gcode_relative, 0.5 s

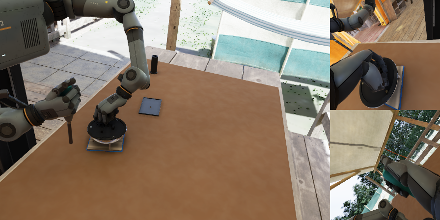R 517 -105 1084, -2 95 32, 98 -4 17, 0, tips 69 94 78, 24 36 85, 6 25 70, -12 22 62. L 478 59 825, -7 -4 -100, 37 92 -7, 0, tips 17 -38 108, 24 -53 109, 6 -44 66, -13 -42 59. Base. Camera 1046 -617 1478, -35 76 -55, 87 48 10

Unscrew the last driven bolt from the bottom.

T2 G91 G1 X1.3 Y1.7 Z0.1 A0.4 B0.2 C19.8 S0.4
